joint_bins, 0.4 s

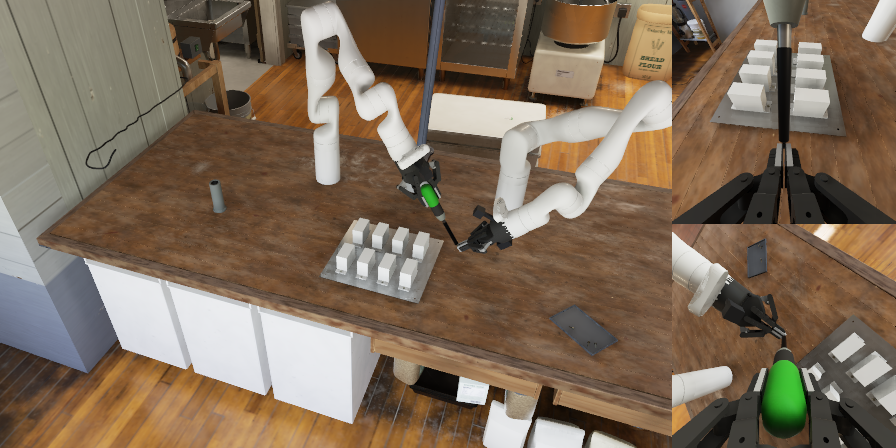R joints 25 29 -21 86 -18 49 11, 419 126 271, -4 50 -86, 68 -62 -39, 34. L joints -61 56 -56 122 -8 31 108, 409 245 113, 6 -75 -65, -100 -9 0, 1. Camera 1689 368 1190, -72 -30 -62, -36 93 -3

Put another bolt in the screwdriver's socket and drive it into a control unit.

137 127 141 128 120 128 80 73 128 128 128 128 128 128 128 0
